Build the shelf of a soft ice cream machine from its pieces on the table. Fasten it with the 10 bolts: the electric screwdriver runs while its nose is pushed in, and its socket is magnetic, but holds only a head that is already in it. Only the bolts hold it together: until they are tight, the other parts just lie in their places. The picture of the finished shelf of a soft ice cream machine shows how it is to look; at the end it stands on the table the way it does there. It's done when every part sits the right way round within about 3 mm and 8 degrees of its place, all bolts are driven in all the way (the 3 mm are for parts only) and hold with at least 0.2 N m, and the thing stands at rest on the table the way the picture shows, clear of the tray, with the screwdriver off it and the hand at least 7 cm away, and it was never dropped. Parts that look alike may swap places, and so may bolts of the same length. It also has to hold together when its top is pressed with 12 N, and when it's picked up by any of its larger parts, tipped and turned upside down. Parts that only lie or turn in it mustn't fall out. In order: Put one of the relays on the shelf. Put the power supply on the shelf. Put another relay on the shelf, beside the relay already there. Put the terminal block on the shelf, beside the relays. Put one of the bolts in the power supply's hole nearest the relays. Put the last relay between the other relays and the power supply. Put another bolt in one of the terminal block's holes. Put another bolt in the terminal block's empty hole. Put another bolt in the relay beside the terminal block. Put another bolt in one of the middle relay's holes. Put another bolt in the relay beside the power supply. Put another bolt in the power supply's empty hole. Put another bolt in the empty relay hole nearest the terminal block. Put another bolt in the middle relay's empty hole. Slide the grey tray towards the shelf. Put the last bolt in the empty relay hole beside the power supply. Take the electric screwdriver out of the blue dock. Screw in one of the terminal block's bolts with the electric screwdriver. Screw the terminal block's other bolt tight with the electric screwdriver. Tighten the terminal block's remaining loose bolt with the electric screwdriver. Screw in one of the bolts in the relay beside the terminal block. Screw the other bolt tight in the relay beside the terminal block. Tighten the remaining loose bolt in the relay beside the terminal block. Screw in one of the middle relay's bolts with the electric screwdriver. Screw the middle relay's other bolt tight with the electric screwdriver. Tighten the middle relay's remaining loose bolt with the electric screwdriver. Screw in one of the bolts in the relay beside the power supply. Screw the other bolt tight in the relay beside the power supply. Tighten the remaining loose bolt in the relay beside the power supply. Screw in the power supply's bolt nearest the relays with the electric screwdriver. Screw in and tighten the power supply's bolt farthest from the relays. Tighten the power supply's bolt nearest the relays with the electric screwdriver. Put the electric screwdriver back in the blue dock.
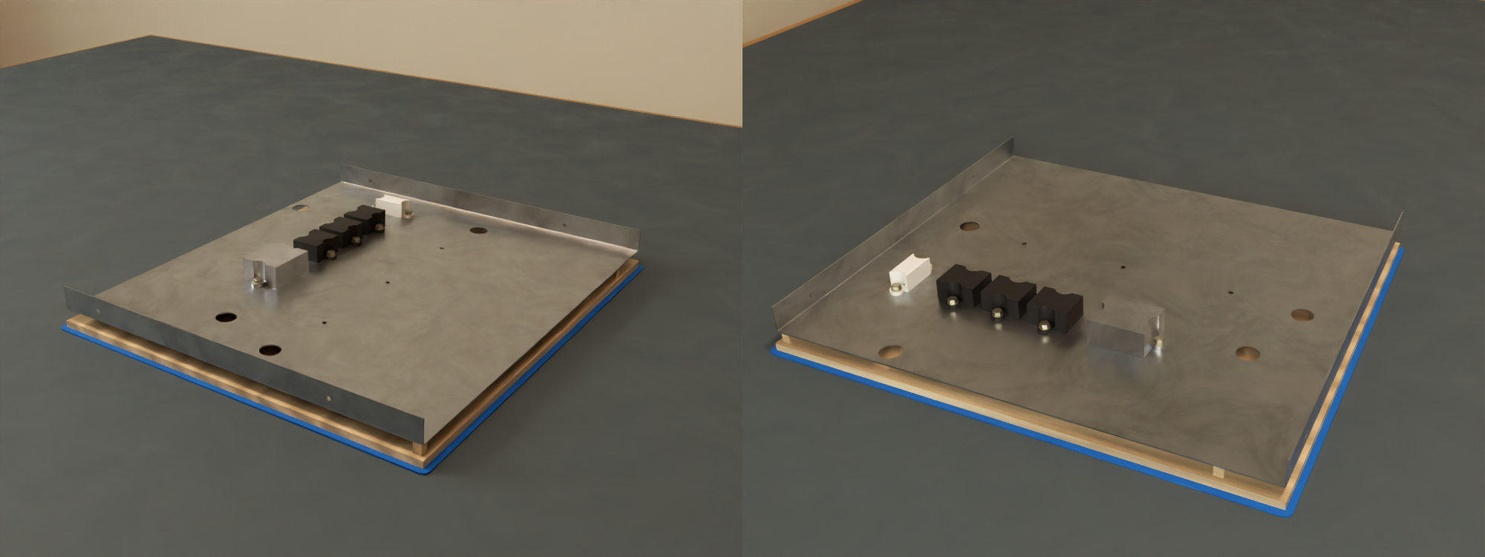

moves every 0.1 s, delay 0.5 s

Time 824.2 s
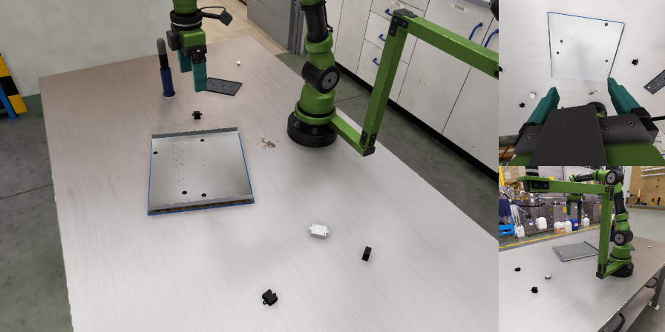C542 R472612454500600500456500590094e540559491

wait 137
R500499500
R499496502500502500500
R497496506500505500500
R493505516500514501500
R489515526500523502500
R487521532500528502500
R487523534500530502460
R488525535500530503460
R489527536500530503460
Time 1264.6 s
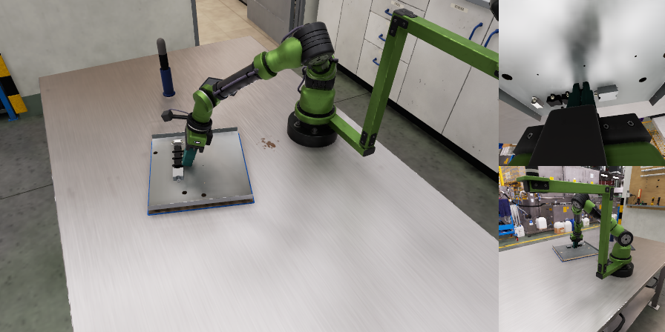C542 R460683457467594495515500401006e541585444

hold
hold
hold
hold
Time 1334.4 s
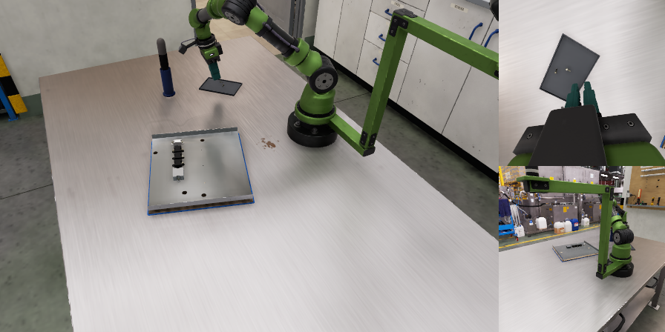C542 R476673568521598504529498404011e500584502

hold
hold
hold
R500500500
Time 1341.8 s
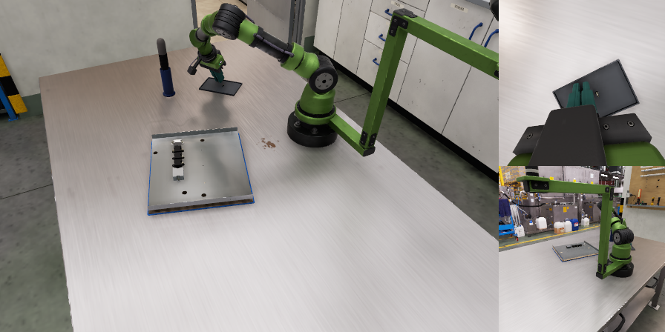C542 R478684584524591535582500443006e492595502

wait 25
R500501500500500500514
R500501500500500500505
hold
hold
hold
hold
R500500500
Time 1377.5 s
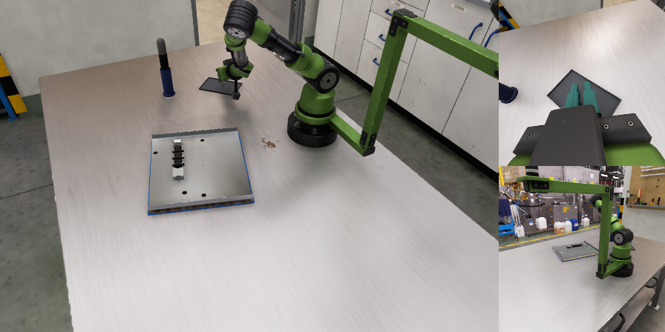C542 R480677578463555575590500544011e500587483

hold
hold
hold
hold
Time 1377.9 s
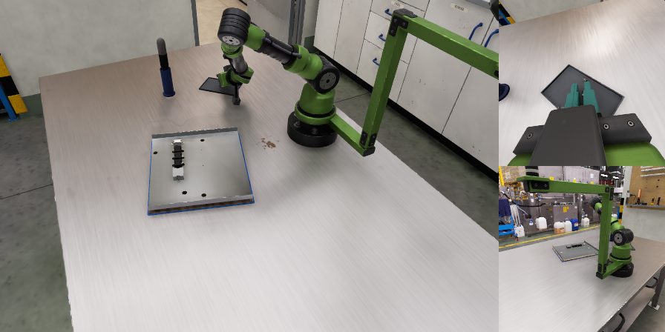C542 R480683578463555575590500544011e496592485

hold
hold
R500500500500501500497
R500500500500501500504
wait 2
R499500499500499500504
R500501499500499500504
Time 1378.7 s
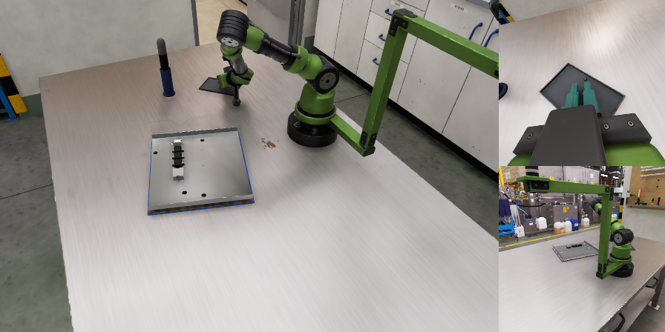C542 R480683578463555575590500544011e496593485

R500501500
hold
hold
hold
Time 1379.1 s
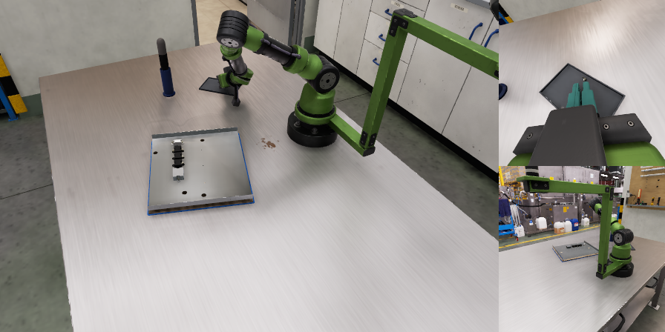C542 R480683578464555576590500543007e496593484

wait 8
R500500500
R499495498499500500500
R498489493498498499500
R494486479494493496500
R489484465490489494500
R486484456488487492500
R485485453487485491500
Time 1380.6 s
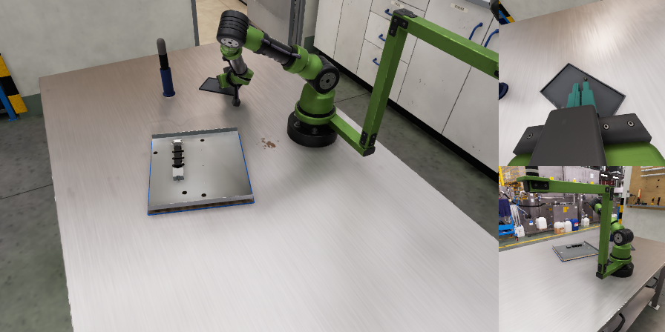C542 R480683578463554575590500544006e496593485

R483488451486484490500
R482490450487484489500
R483492450488484488500
R484493450489483487500
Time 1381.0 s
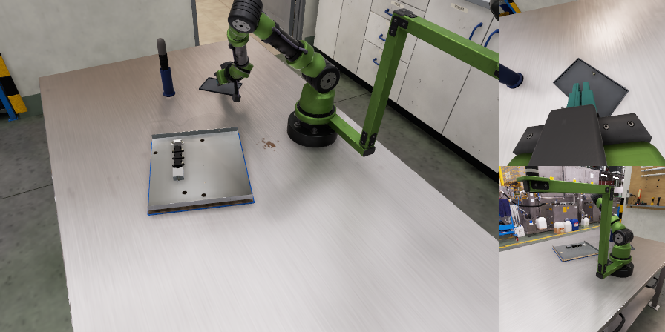C542 R477678569459563567585500552006e506580484

R485495450489483486500
R485496449490484486500
R485498448491484486500
R485500449492484486500
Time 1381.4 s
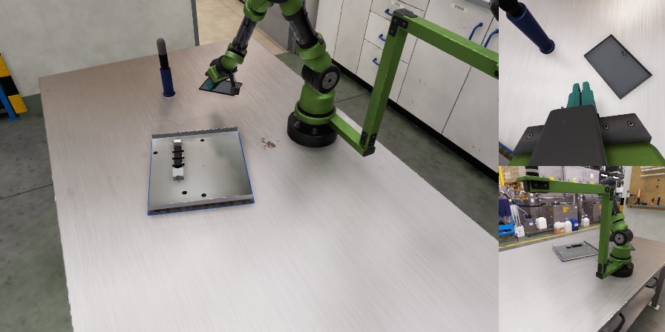C542 R471673551457578546574501568006e526565489

R486501449493484485500
R486502449494485484500
R486503449495485484500
R486504450496485485500
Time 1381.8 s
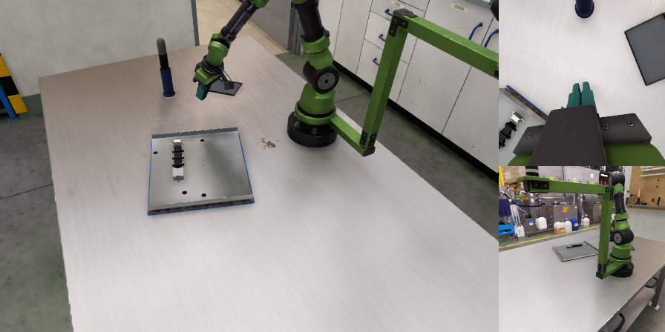C542 R463670527467592520552500585006e533561499

R486505452497485485500
R486505453498485485504
R486507453499485485500
R487509455500486485500
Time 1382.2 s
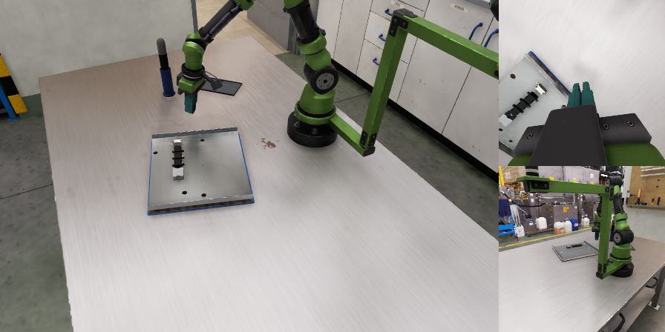C542 R457670505486599505531500595006e525564497

R488510457500487486500
R489510462501489488500
R492511475501493493500
R496511487500496497500
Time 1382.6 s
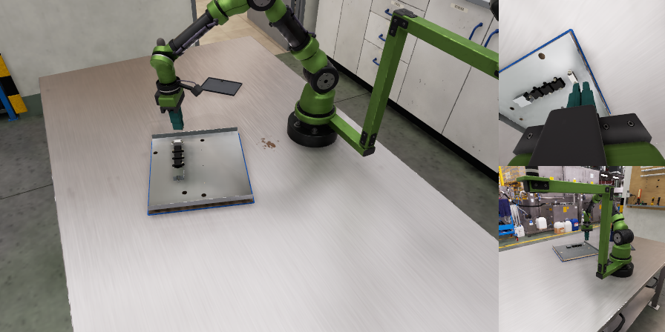C542 R450672484509600499508500600006e511574492

R499506496
R500502499
hold
hold
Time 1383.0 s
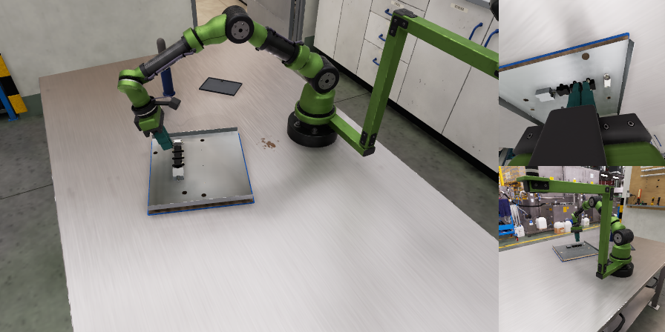C542 R445676467528596503490500600006e497592483

hold
R500500500500500500504
hold
hold
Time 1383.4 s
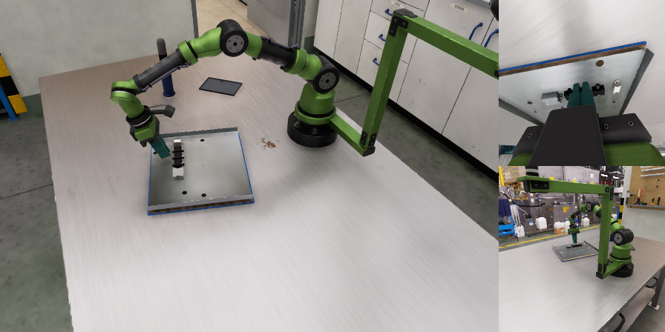C542 R444679462532594505485500599005e495597480

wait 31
R502502501
R505505501
R505506501
R503506500
R502505500
R501504500500500499500
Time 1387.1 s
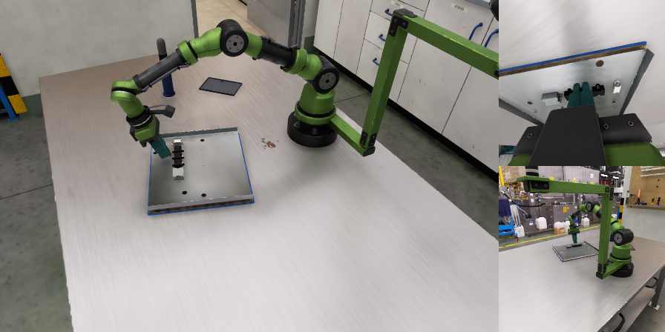C542 R444679462532594505485500599005e495597480

R500503500
hold
hold
hold
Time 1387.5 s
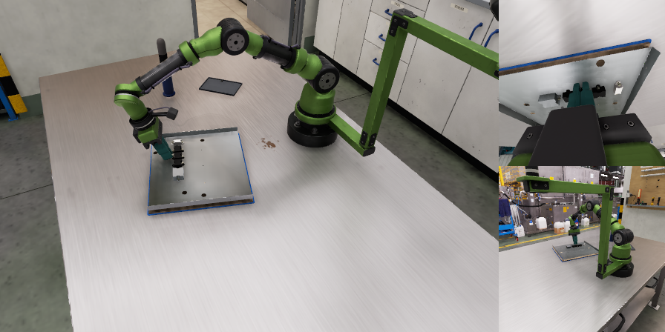C542 R446682462532594505485500599005e495596481

hold
hold
hold
hold
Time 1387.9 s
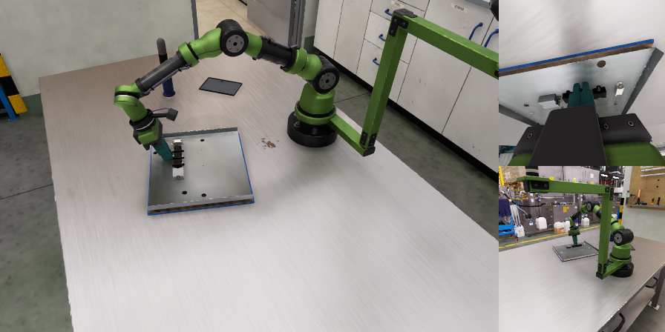C542 R446682462534594505485500599005e495597481

R500502501
R501501501
hold
R500501500
R500502500
R500503500
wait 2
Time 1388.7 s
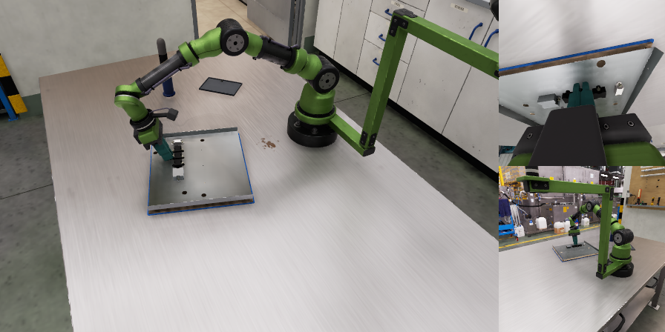C542 R446682463533594505485500599005e495597481

hold
hold
hold
hold
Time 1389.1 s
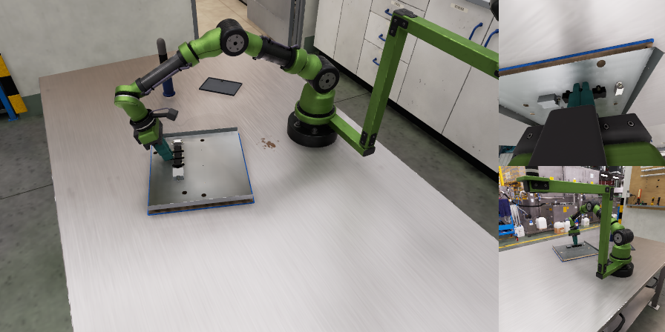C542 R446682463534594505485500599005e495597481

hold
R499502500
R499501499
R500501499
hold
R501501500
R501501501
hold
R500501501
hold
R499501501
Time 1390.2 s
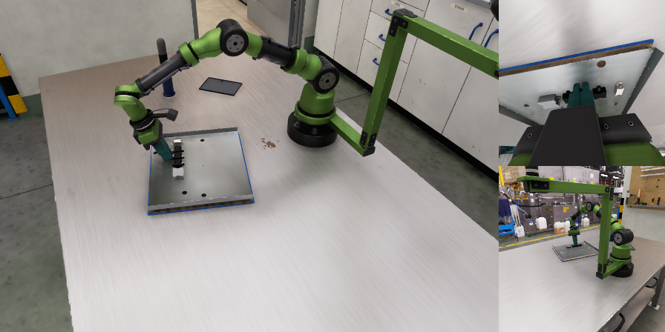C542 R446682462533594505485500599005e495597480

hold
R499501500
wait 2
R501501500
R501501500
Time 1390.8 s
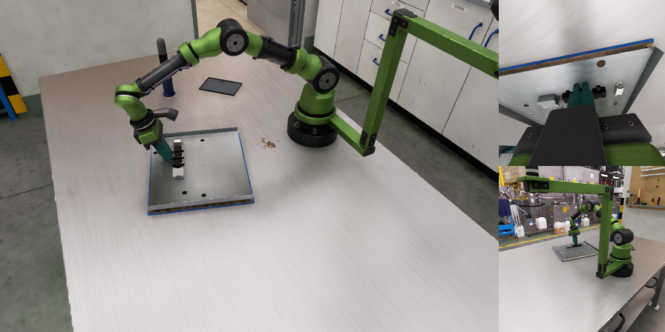C542 R446682463533594505485500599005e495597481

R500501500
hold
hold
hold
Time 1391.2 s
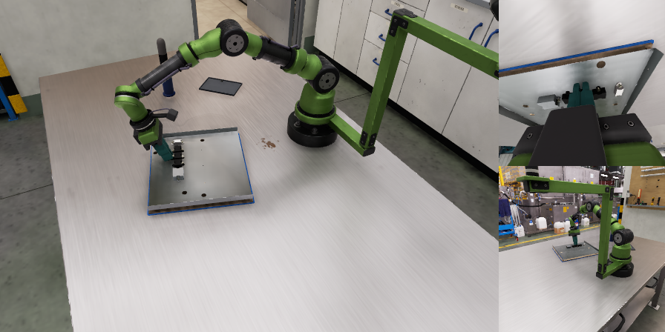C542 R446683463533594505485500599005e495597481

hold
hold
hold
hold
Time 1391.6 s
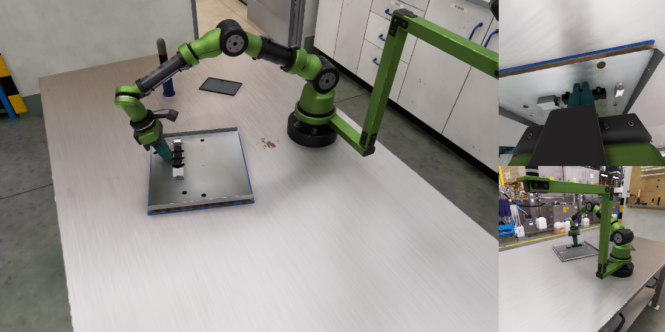C542 R446683463533594505485500599005e495597481

hold
hold
hold
hold
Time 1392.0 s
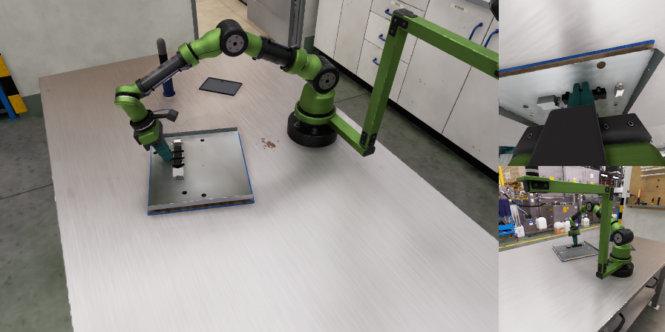C542 R446683463533594505485500599005e495597481

hold
hold
hold
hold
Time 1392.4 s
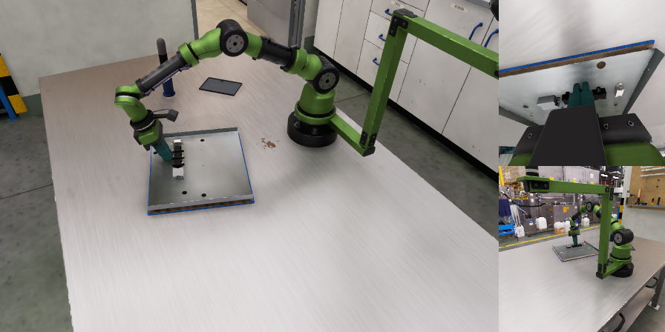C542 R446683463533594505485500599005e495597481

hold
hold
hold
hold
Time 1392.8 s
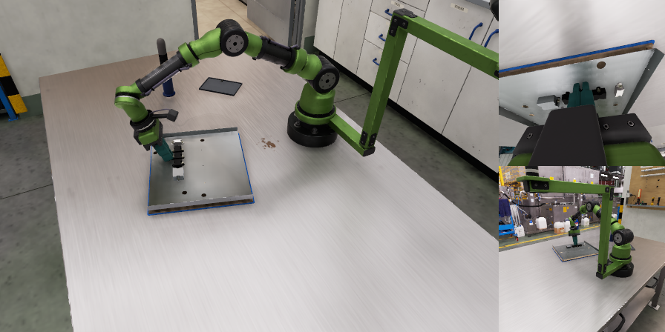C542 R446683463533594505485500599005e495597481

hold
hold
hold
hold
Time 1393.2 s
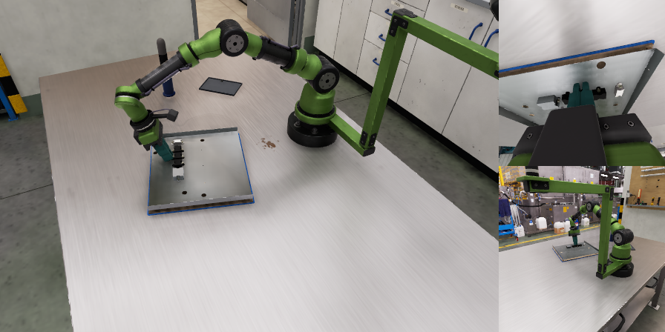C542 R446683463533594505485500599005e495597481

hold
hold
hold
hold
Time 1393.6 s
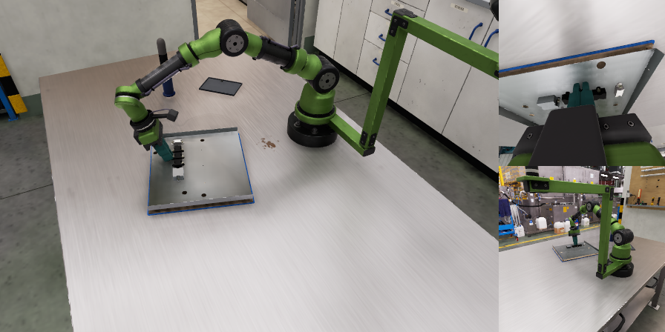C542 R446683463533594505485500599005e495597481

hold
hold
hold
hold
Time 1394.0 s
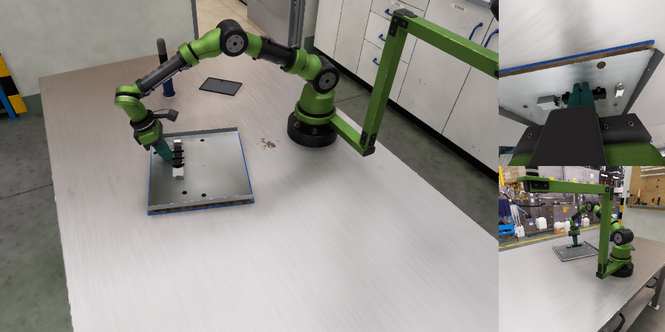C542 R446683463533594505485500599005e495597481

hold
hold
hold
hold
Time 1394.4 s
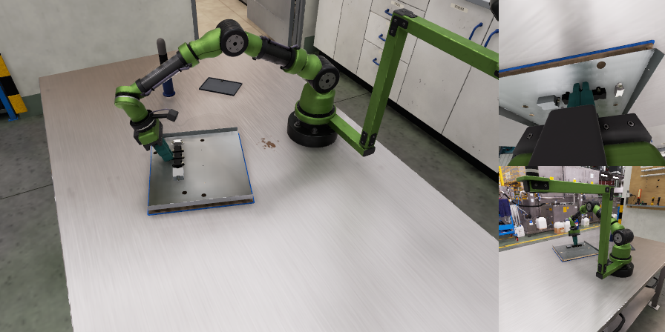C542 R446683463533594505485500599005e495597481

hold
hold
hold
hold
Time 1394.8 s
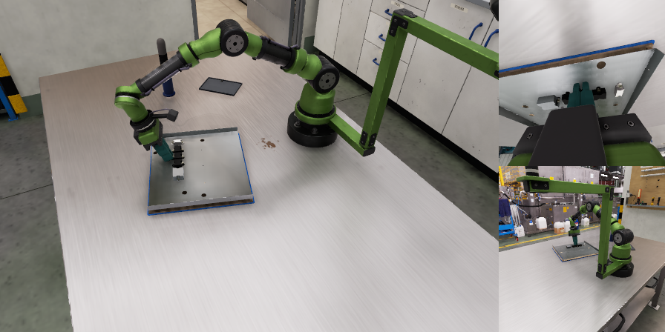C542 R446683463533594505485500599005e495597481

hold
hold
hold
hold
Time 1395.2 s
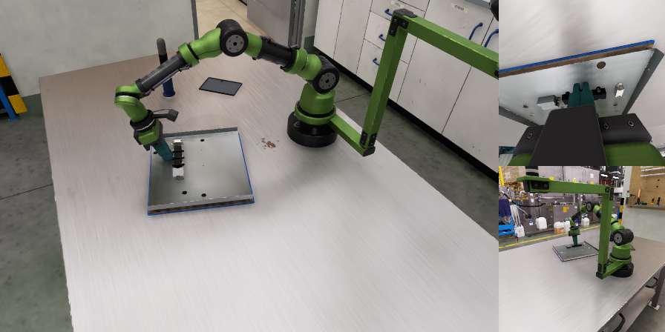C542 R446683463533594505485500599005e495597481

hold
hold
hold
hold
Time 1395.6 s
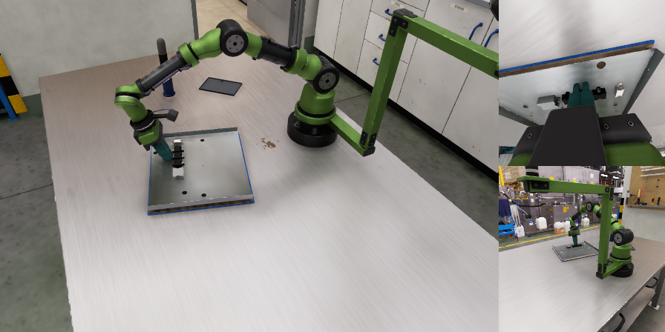C542 R446683463533594505485500599005e495597481

hold
hold
hold
hold
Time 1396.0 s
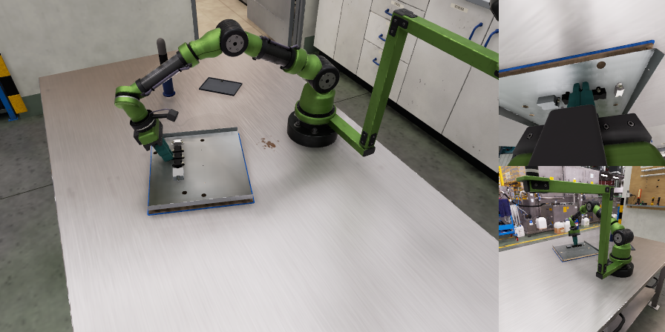C542 R446683463533594505485500599005e495597481

hold
hold
hold
hold
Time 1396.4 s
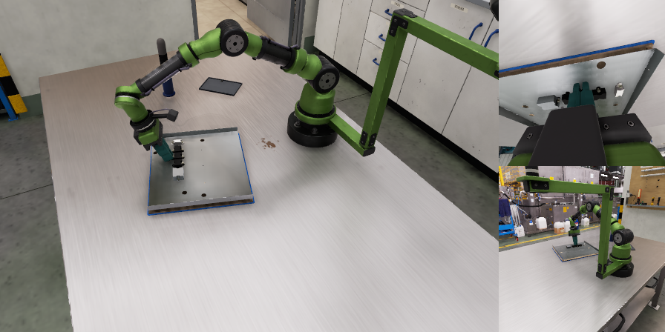C542 R446683463533594505485500599005e495597481

hold
hold
hold
hold
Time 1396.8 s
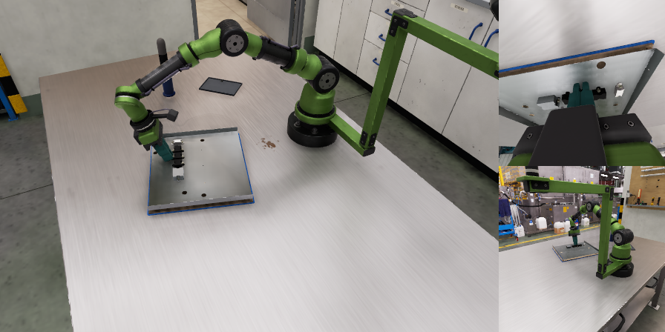C542 R446683463533594505485500599005e495597481

hold
hold
hold
hold
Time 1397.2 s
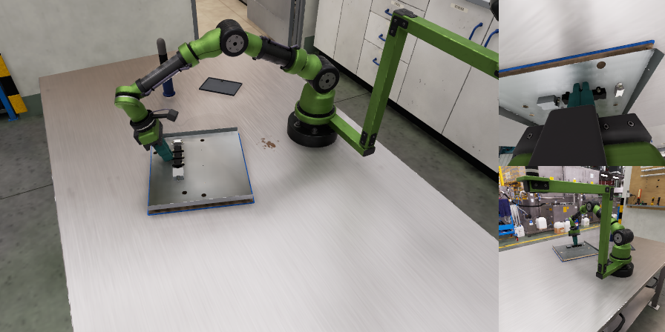C542 R446683463533594505485500599005e495597481

hold
hold
hold
hold
